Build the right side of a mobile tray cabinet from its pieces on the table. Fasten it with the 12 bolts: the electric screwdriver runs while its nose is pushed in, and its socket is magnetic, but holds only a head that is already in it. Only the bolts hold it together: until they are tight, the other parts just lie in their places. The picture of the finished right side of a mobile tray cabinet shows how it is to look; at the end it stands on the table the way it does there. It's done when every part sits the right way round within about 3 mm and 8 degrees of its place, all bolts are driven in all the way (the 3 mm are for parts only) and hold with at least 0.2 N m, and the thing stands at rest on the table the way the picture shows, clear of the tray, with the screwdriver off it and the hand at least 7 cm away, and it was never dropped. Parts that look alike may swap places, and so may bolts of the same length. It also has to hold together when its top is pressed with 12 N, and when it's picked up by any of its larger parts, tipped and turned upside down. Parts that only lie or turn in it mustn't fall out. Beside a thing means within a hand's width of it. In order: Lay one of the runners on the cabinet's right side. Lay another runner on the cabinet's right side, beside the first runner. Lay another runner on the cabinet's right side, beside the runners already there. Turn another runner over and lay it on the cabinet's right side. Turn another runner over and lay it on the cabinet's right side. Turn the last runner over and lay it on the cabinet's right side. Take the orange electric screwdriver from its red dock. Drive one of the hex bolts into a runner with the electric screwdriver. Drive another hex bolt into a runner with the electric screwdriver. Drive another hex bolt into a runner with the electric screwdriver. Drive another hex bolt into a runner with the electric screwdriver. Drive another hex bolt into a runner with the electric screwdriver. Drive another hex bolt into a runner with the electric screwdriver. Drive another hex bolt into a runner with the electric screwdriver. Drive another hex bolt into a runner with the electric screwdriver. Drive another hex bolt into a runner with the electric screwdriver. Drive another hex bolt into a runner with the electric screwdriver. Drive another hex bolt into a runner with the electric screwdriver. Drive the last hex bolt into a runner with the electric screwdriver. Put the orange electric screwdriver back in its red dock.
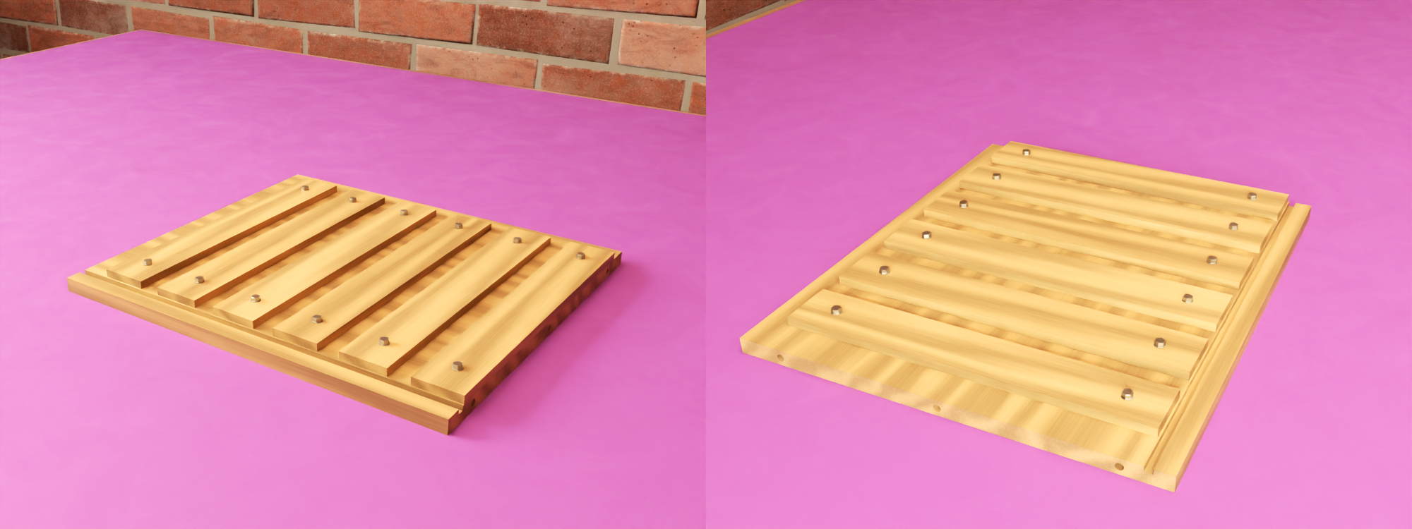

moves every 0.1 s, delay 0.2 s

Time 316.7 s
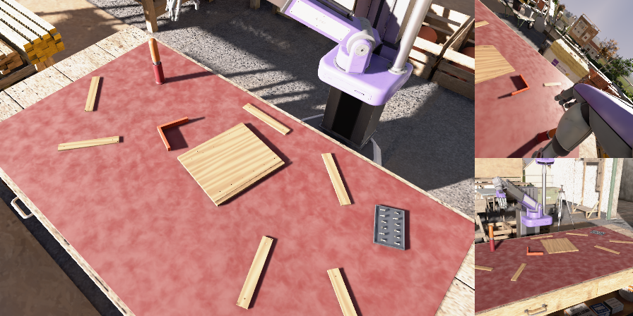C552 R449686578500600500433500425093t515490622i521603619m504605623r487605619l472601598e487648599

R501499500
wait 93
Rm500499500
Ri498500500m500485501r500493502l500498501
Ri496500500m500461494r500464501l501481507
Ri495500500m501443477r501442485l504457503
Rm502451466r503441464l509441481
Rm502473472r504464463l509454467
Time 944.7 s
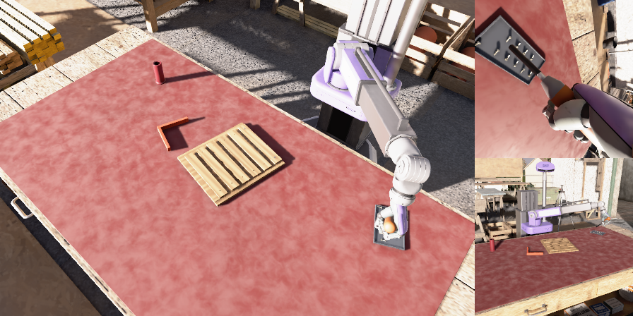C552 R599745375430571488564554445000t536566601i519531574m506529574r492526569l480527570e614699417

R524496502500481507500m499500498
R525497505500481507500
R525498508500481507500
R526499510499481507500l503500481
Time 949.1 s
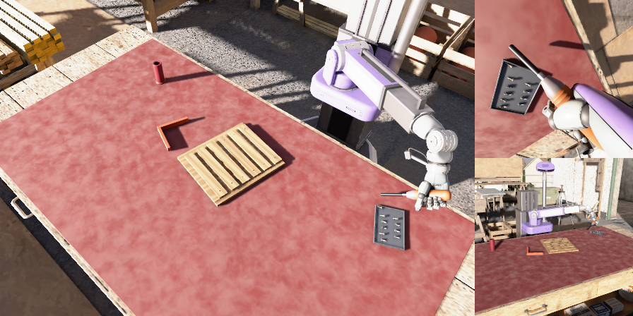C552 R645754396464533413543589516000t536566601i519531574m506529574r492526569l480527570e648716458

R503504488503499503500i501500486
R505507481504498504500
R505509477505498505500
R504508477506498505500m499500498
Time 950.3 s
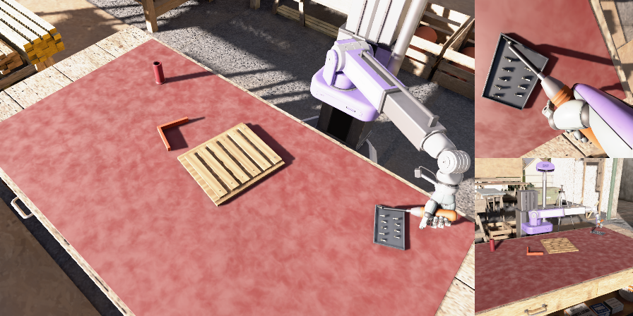C552 R648762383464537414534591525000t536565602i519531573m505529574r492526569l480527570e653720442

R500501502
R500500503
R500499504l503500481
R500498505
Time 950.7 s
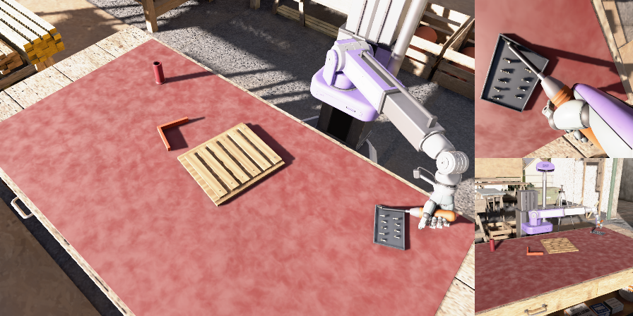C552 R647763383464537414534591525000t536565602i519531573m506528574r492526569l480527570e653721442

Rm500500499
Rt498505496
hold
Rl503500481
hold
Rt498505498
hold
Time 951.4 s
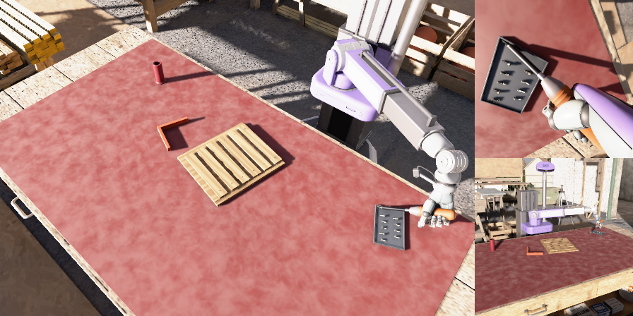C552 R647763384464537414533591525000t536565602i519531573m506529574r492526569l480527570e653721443

hold
hold
R500499501m500501498
hold
R500500501
hold
R500499501l502500481
hold
Rm500500498
Rl503500481
hold
hold
Rm500499498
R500499502
R501499503
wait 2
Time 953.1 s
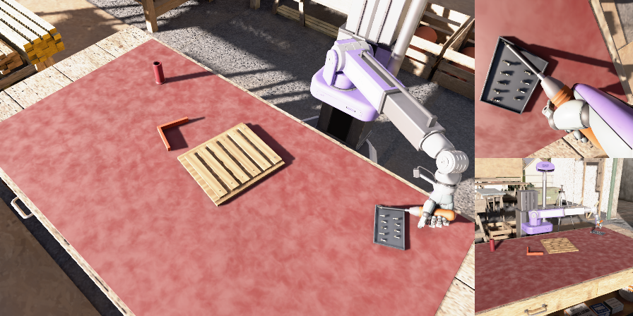C552 R648763385464537414533591526000t536565602i519531573m506529574r492526569l480527570e653721443

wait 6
Rl504500481
R499499501
R498499501m500500499
R497499502
R496499503l503500481
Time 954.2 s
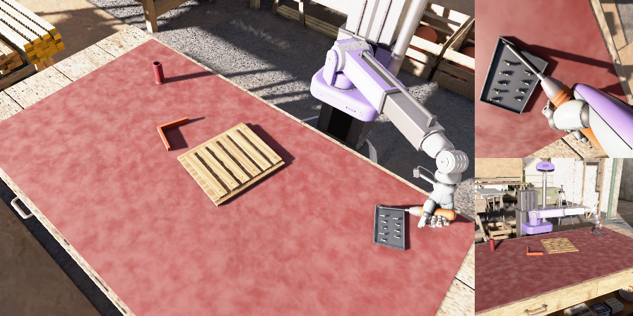C552 R648763385464537414533591526000t536565602i519531573m506529574r492526569l480527570e653721443

R495499503
R496498503t497506497
R497499503
R498500503503499497500
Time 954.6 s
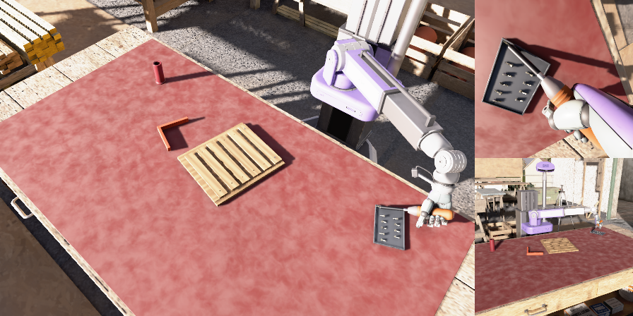C552 R646763385464537414533591526000t536565602i519531574m506529574r492526569l480527570e652721444

R500502503509496494500i502499486
R501502503509495494500l503500481
hold
hold
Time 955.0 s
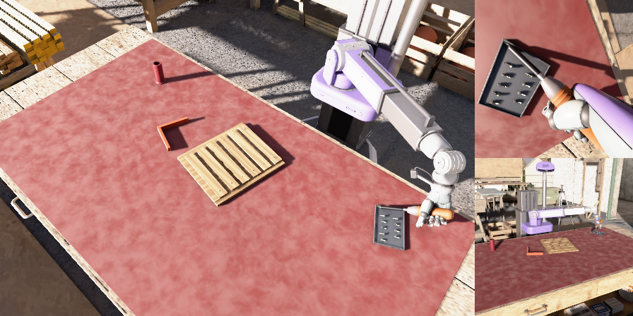C552 R647764385469545416535588534000t536565602i519531574m505529574r492526569l480527570e651720442

Rt498506496
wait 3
Ri501500486
R499499501
R501499500
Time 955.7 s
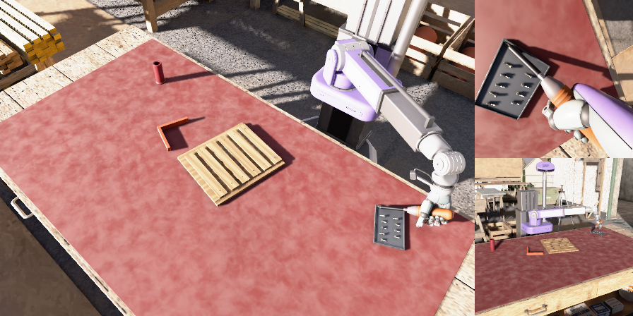C552 R647765386471547417535586536000t536565602i519531574m505529574r492526569l480527570e649719440

R504500498501500498500m500501498
R505502500506497495500
R505502502510494493500
R501501503508495494500
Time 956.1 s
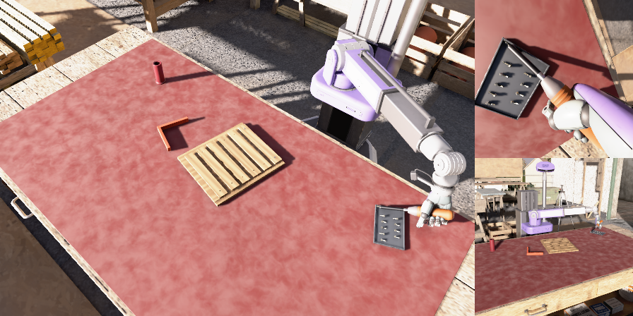C552 R648765385471549418536585538000t536565602i519531573m505529574r492526569l480527570e650719438

R496500504m500500498
R494499503
R496499503501500498500
R499500503505497495500
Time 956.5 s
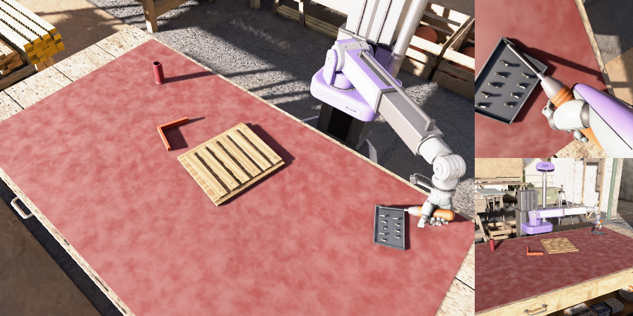C552 R649766386479558421537579548000t536565602i519531573m505529574r492526569l480527570e647718436

R501501504509495494500m500499498
R504501502507496495500
R505501500505497496500
R506502501507496495500
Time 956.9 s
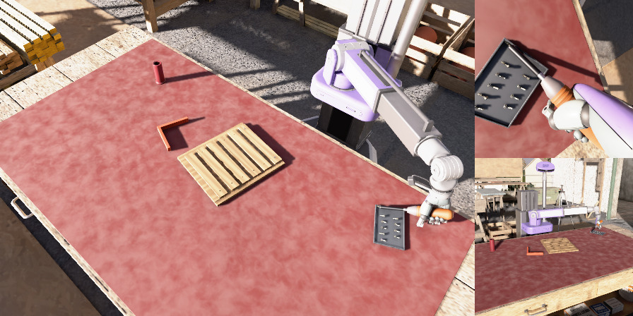C552 R649767387484565425539574556000t536565602i519532574m505529574r492526569l480527570e645717432

R505503503511494493500i501499486
R501502504509495494500
R497500504t498506496
R496499503
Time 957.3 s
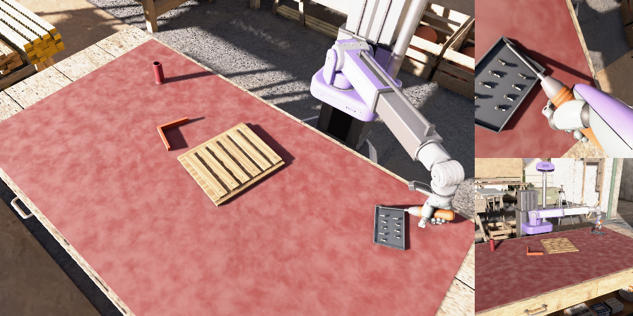C552 R651768387491572431539566564000t536565602i519531573m505529574r492526569l480527570e644716428

R497498502500500498500
R499499503505498496500
R501500504508495494500t498506497m500500499
R504501502507496495500
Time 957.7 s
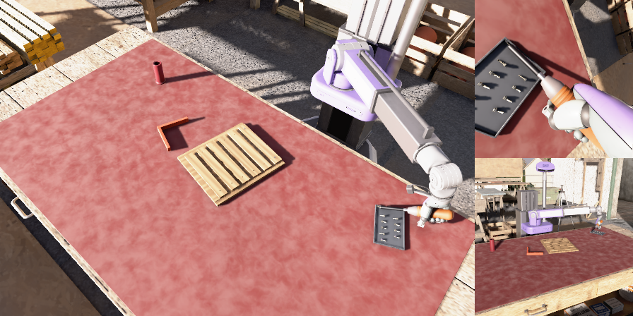C552 R651769388495576435538562569000t536565601i519531573m505529574r492526569l480527570e641716425

R506500500505498496500
R506500501507496495500
R505500503510494493500
R500499505508495494500i500499486
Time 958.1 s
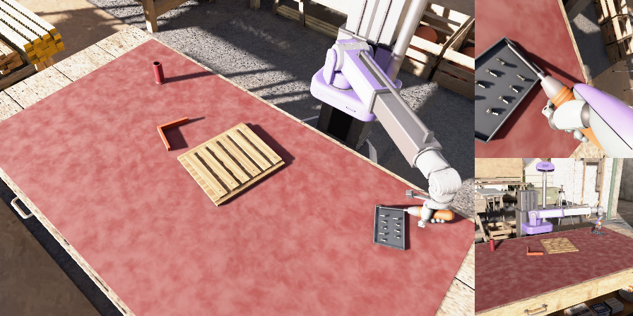C552 R653770389502582442538553576000t536565602i519531573m505529574r492526569l480527570e641716420

R497499504
R497499504
R498499503501500499500t498507496
R499499504506497496500
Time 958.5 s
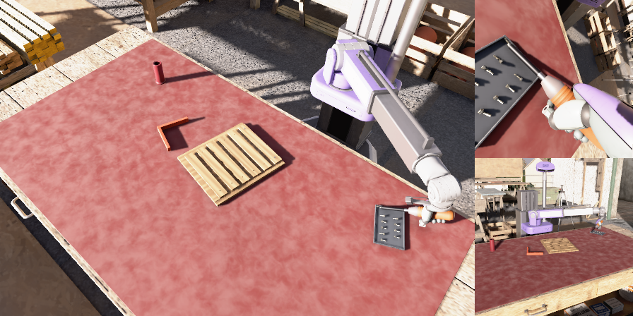C552 R653770391510586451536543583000t536565602i519531573m505529574r492526569l480527570e638717417

R500499505509495494500
R501498504507496495500i501499486
R502496502
R502494500
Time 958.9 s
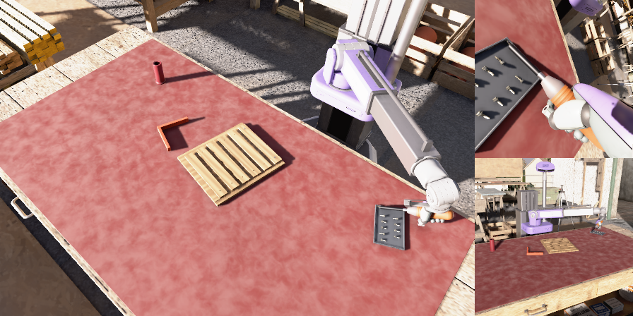C552 R654771392516590458533535588000t537565602i519531573m505529574r492526569l480527570e637718412

R501492500
R500491500
R498491501
R496491504499500499500m500500498
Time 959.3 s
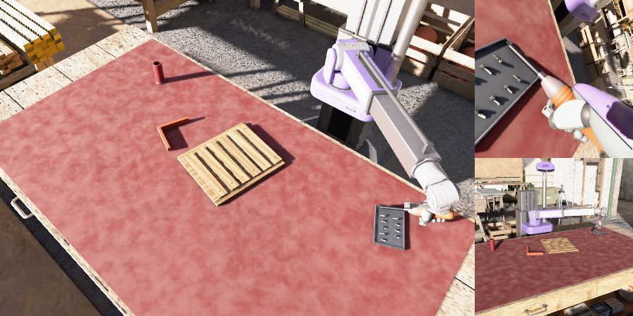C552 R654769392517590460533533588000t537565602i519531573m505529574r492526569l480527570e637717412

R492491509498500497500
R487488515497500495500
R484487518497500494500
R486488517498500495500
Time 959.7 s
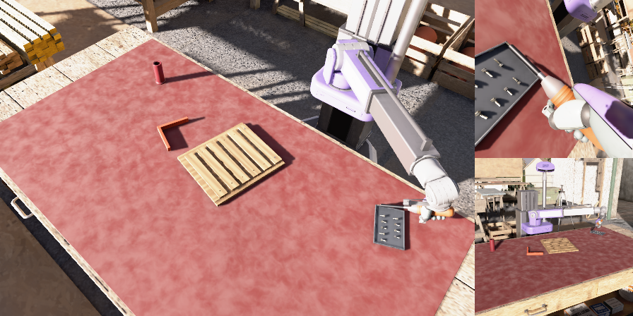C552 R652766394520589458534534587000t537565602i519531573m505529574r492526569l480527570e632714416

R490492512499500497500
R495495507
R498497503
R499497501500500500500t497506496
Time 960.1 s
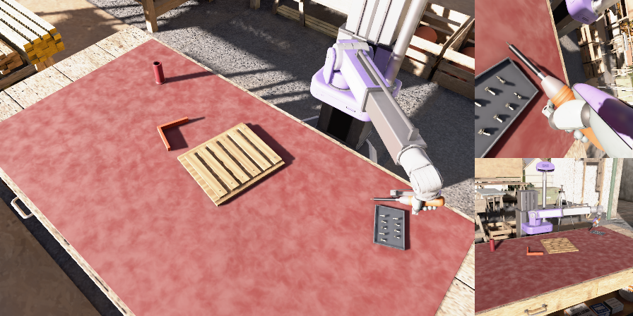C552 R648763399525586455536535586000t537565602i519531573m505529574r492526569l480527570e627712421

hold
hold
hold
hold
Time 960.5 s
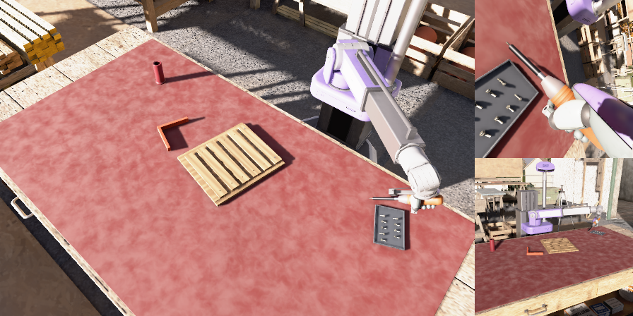C552 R647763399525586455537535586000t536566601i519531573m505529574r492526569l480527570e626712422

hold
hold
Rt498505497
hold
Ri502499487
hold
hold
hold
Rm501500499
Ri501499486
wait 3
Rm500500498
hold
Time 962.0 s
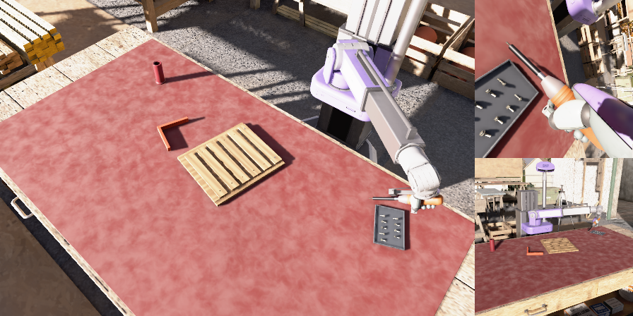C552 R647763399525586455537535586000t536566601i519531573m506529574r492526569l480527570e626712422

Rm499500498
Ri500499487
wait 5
Rr499503482
Rm500500499
hold
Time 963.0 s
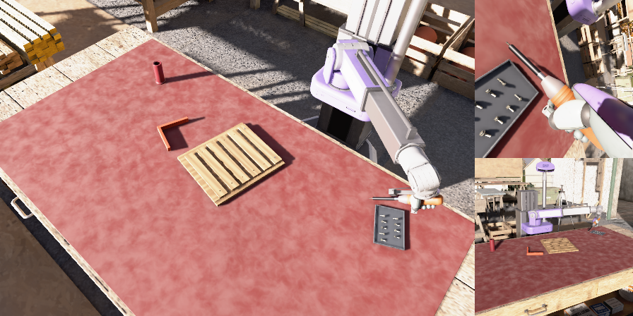C552 R647763399525586455537535586000t536566601i519532574m505529574r492526569l480527570e626712422

hold
hold
Ri501499486
Rr500503482
hold
Rm501500498
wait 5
R498496500501502501500
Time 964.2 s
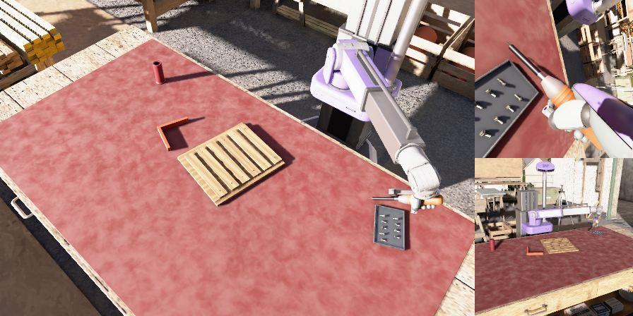C552 R647763399525586455537535586000t536566601i519531573m506529574r492526569l480527570e626712422

R495495499501504502500m500499498
R489494498501507504500
R482495498500510506500
R475498498500514507500
R470501498501517508500m499500499
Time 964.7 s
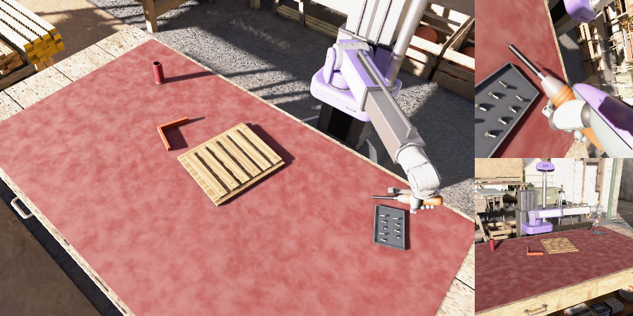C552 R644762398519587454541535584000t536566601i519531573m506528574r492526569l480527570e624710422

R467502497501518509500
R465502496500519509500r500503482
R462500497500519509500i502499487
R459499499500519508500
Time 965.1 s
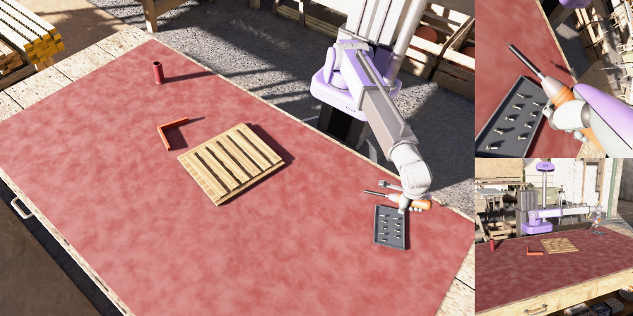C552 R632763396499588452555540573000t536566601i519531573m505529574r492526569l480527570e618710423

R460499502500518508500
R460499503499519508500
R460499504499519508500m501500498
R459498504499519508500i501499487
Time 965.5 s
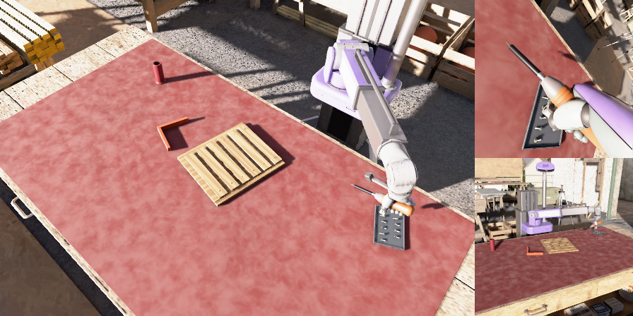C552 R617763395481587454566546559000t536566601i519531574m505529574r492526569l480527570e612710424

R458497504499519508500
R456495506499519508500
R455494509498519508500
R456493511498518508500
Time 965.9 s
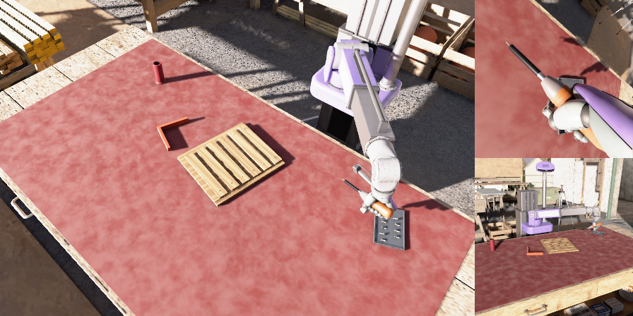C552 R598763397458582462575555537000t536566601i519531574m506529574r492526569l480527570e601710427

R456492513497518507500
R456492513497518507500
R454491515497519507500
R454490516497519508500i500499487
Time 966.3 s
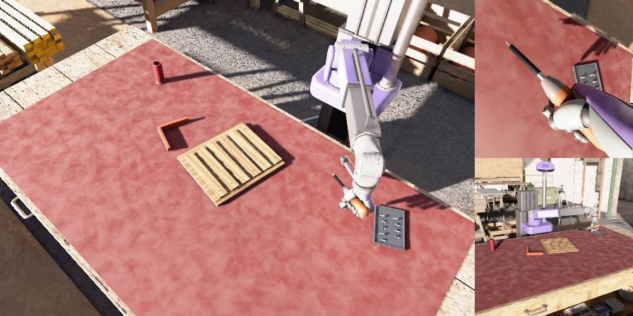C552 R580761401442576472576563516000t536566601i519531574m506529574r492526569l480527570e591709432

R455489518496519508500
R456488520496519507500m499500498
R459488522495518507500
R460487524495518507500
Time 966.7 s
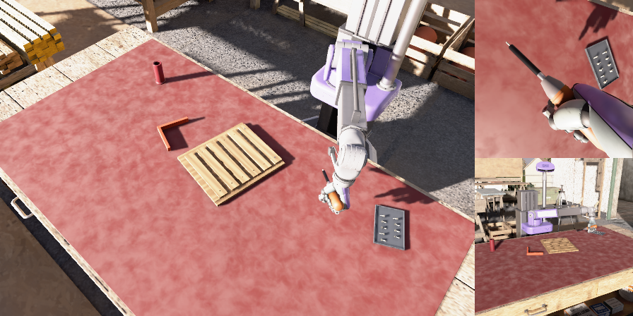C552 R561758407429569485570571493000t536566601i519532574m506529574r492526569l480527570e581707438

R461486525495518507500
R460485527495518507500
R461485528494518508500
R462485528494518508500
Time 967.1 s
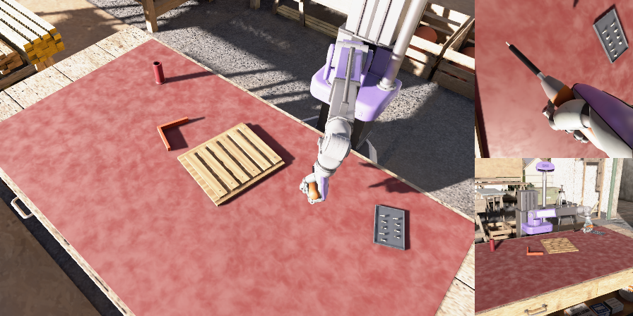C552 R546754415422562497561575475000t536566601i519532574m505529574r492526569l480527570e575706444

R463485530494518507500m501501499
R464486531494518507500
R465488533495518507500i501499487
R466489533496519507500
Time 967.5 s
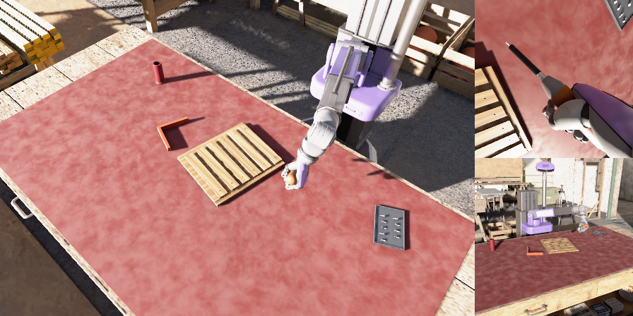C552 R529747428417554514542577453000t536566601i519532574m505529574r492526569l480527570e565703455

R466490534497519507500m500500498
R468491534497519506500
R470492535497519506500
R473492535498519505500
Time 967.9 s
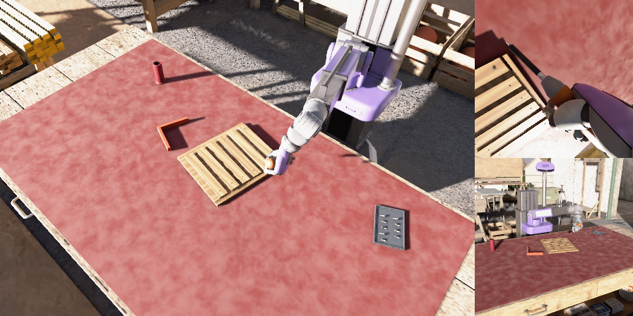C552 R517744439418548530523577441000t536566601i519532574m506529574r492526569l480527570e559703460

R475492535498519505500
R476491536498519505500m500499498
R478491537498519506500
R479492537498519506500
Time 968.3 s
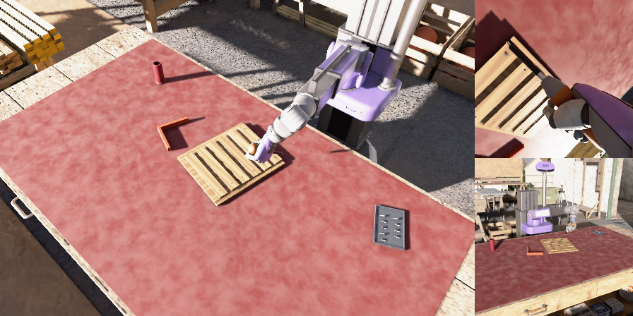C552 R505742454424543549501576435000t536566601i519532574m506529574r492526569l480527570e552703466

R481492537498520507500
R483492536498519507500
R486491534498519507500
R488491534498518507500
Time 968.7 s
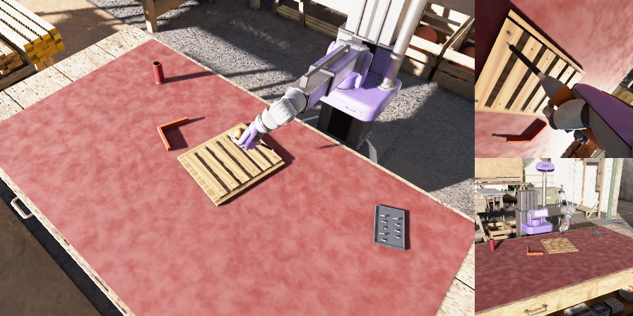C552 R496738470438538569474572436000t536566601i519531574m506529574r492526569l480527570e544703474

R490492533498518508500
R491494531497518509500
R492494530497518509500
R493494530497518509500
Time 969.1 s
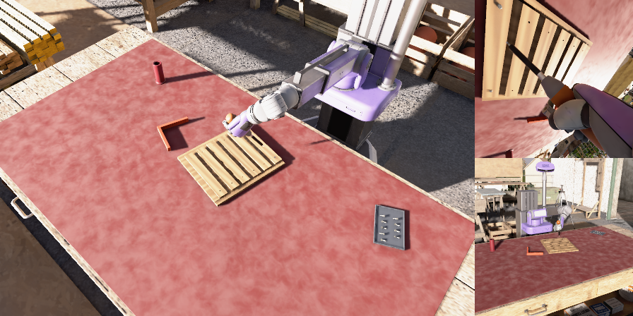C552 R491736484453535581452566443000t536566601i519531574m506529574r492526569l480527570e540704479

R495494531498518510500
R497495529498518510500
R499497526497517510500
R500499524497516510500m499500499
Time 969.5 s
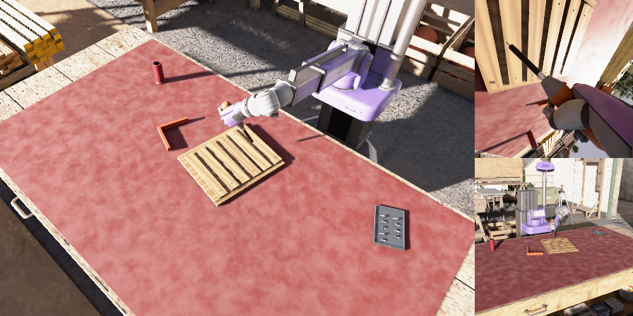C552 R489734496469533589431556455000t536566601i519531574m506529574r492526569l480527570e536705483

R501500521498514510500
R502502516498511508500
R501503510499508505500
R501503506499505503500
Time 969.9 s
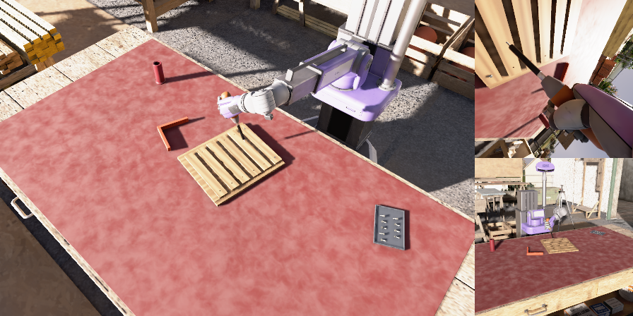C552 R489734504483533593417546468000t536566601i519531574m505529574r492526569l480527570e535707486

R500502503m501500498
hold
Ri502498487
hold
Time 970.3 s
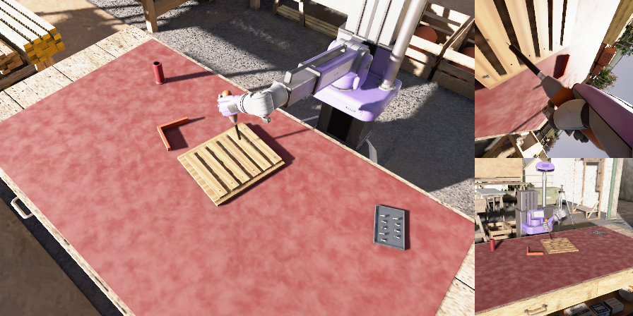C552 R490735507488533594412541475000t536566601i519531574m505529574r492526569l480527570e534710486

hold
R500498501498500500500
hold
Ri501499486
hold
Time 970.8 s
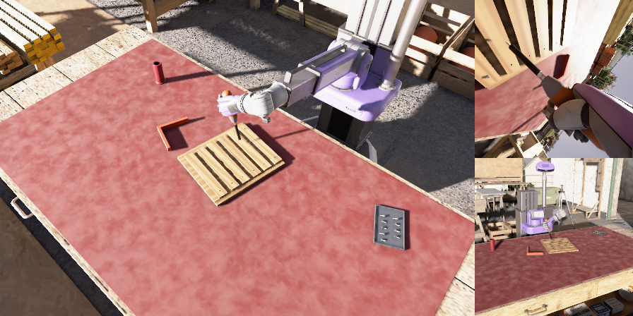C552 R490736507488533593412541474000t536565601i520531574m506529574r492526569l480527570e534710487

hold
hold
hold
Ri500499486
Rt498505497
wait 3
Rm499501499
R500499503
R499499506
R497499510m500500498
R494500514
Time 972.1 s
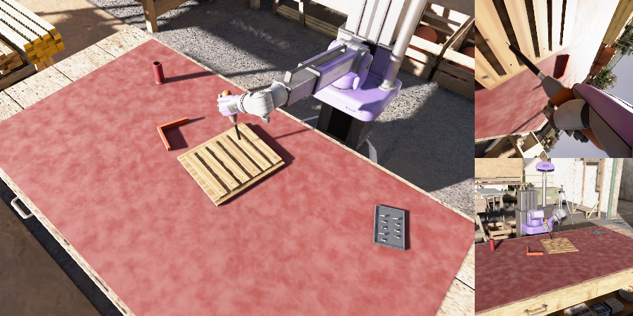C552 R490736507488534593412541474000t537566601i519531574m505529574r492526569l480527570e534710488

R493500518500500499500
R492500521i501499486
R493499518500500500500m501500498
R495499513
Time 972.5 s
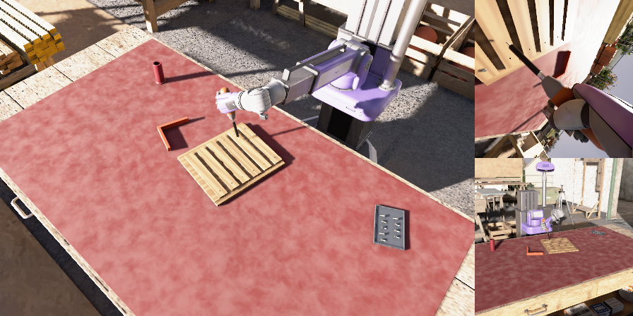C552 R488736512488533594412541474000t537566601i519531574m505529574r492526569l480527570e533710491

R497499508
R498499506
R499500504
R499501503m500499498
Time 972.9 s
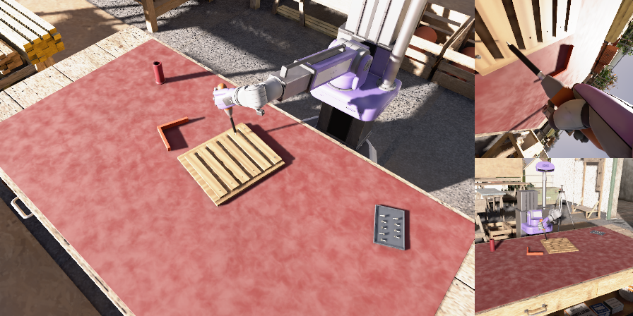C552 R485736517488533594412541475000t537566601i519531574m506529574r492526569l480527570e531711496

R499501502
R499501502
hold
R500500501r500503483
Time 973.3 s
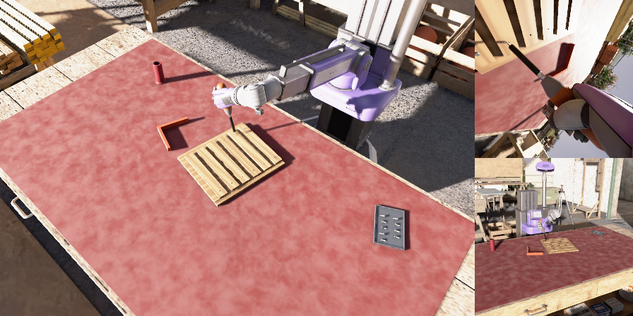C552 R485737518488533594412541475000t537566601i519531574m506529574r492526569l480527570e530711497

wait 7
Rm499500499
hold
R500499500
R499499500
Rt497506497
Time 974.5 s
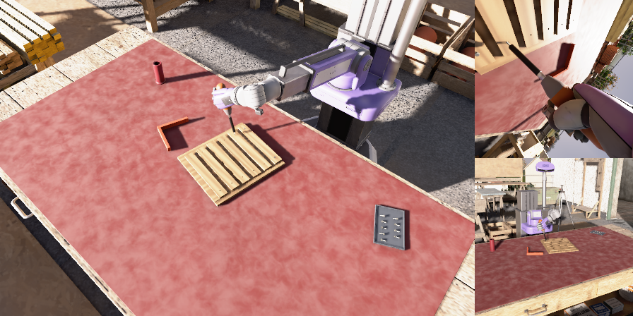C552 R484737519488533594412541475000t537565601i519531574m505529574r492526569l480527570e530711497

R499499501m501500498
R499499502
R499499502
R499499502
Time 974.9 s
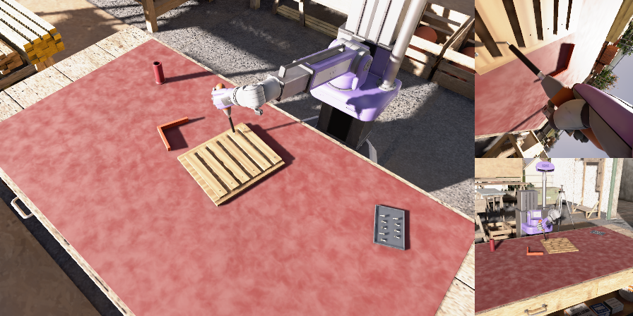C552 R484737518488533594413541475000t536565602i519531574m505529574r492526569l480527570e530711497

R500498501500500501500
R503496498502500503500
R508494495505500507500
R513492491508500510500
